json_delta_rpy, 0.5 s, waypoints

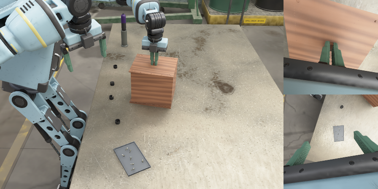R 296 -403 422, 1 17 -99, 80 59 11, 110. L 522 -31 197, 0 0 -100, 98 -20 0, 7. Base. Camera 491 -1191 881, -2 80 -60, 100 2 0

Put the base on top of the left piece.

{"right": {"position": {"x": 16.4, "y": 24.2, "z": -36.1}, "rotation": {"roll": 3.3, "pitch": 9.7, "yaw": -33.7}}, "left": {"position": {"x": -0.3, "y": 0.0, "z": -0.3}, "rotation": {"roll": 0.2, "pitch": 0.0, "yaw": 0.0}, "grip": 0.00}, "base": {"forward": 0.0, "left": 0.2, "turn_left": 0.0}}
